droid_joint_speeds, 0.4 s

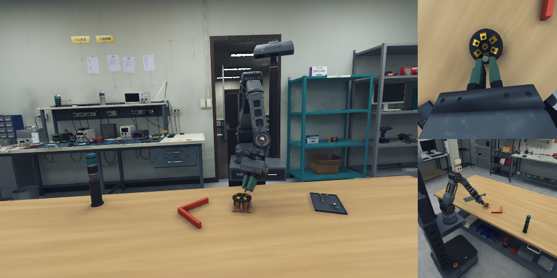R joints -7 22 126 -82 22 -65, 509 -21 67, 48 -33 -81, -56 -83 0, 11. Torso joints 405. Base. Camera 1251 -54 369, -98 -14 -15, -14 99 -4

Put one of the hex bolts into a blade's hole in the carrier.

[0.03, 0.03, -0.04, 0.02, -0.01, -0.03, 0.91, 0.000, 0.000, 0.000, 0.000]
